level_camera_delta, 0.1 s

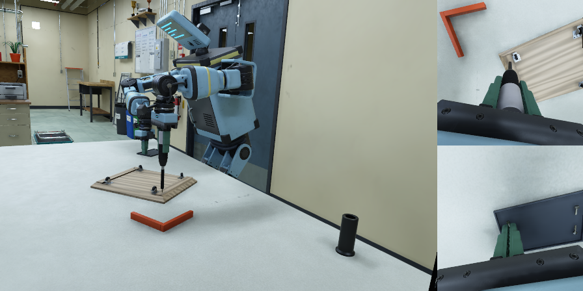R -371 404 1657, 0 100 0, 46 0 89, 2. L -172 237 1047, 1 100 0, -55 0 84, 31. Base. Camera 419, 1 20 98, 100 -6 0

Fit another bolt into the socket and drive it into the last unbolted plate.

R499503499500500500499 L501500498500500500469 B500500500
